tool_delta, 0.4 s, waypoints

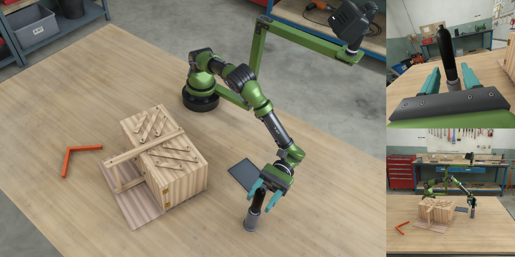R 194 848 445, -63 0 -77, -77 1 63, 51. Camera 1745, 0 76 65, 100 0 0

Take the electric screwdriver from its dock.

R500500536
